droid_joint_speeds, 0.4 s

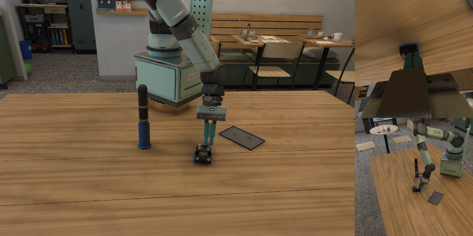R joints -33 65 41 124 -122 51 -44, 218 364 46, 36 22 -91, -53 85 -1, 7. Camera 868 742 508, -70 -55 -45, -63 77 3

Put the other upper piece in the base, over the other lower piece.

[-0.01, 0.02, -0.01, -0.01, -0.01, 0.01, 0.01, 1.00]
